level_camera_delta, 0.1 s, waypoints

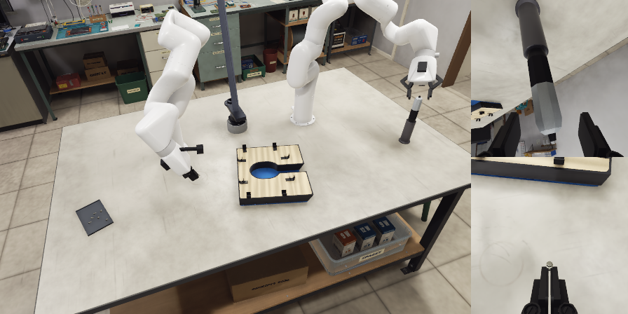R -210 819 890, 45 89 6, 14 0 -99, 2. L 725 696 1191, -20 72 -67, 86 -21 -47, 62. Camera 923, -4 64 77, 100 6 0

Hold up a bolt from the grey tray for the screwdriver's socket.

R499500500500500501498 L502486508500500500500
